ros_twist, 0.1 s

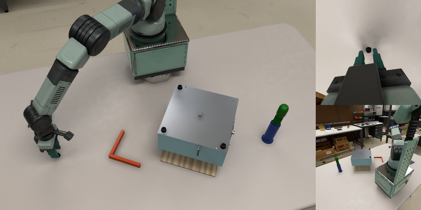R 363 -504 37, 0 0 -100, -97 25 0, 28. Camera 1046 -285 1085, -60 17 -78, 27 96 0

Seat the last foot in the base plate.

twist: {linear: {x: -0.006, y: 0.001, z: -0.060}, angular: {x: 0.00, y: 0.00, z: 0.00}}
gripper: {position: 0.028}
